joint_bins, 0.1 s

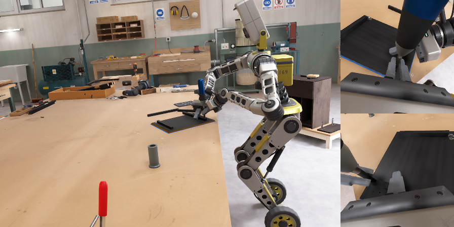R joints 72 18 -101 100 -148 30 47, 436 131 23, 36 73 -58, 90 -44 1, 0. L joints -3 58 -21 140 -142 49 16, 381 156 59, 63 -49 -60, -63 -78 -2, 10. Torso joints 313. Base. Camera 317 1846 521, 15 -95 -26, -99 -13 -8

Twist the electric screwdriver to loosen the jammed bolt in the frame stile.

128 128 128 128 128 128 128 0 128 128 128 128 129 127 128 60 128 128 128 128
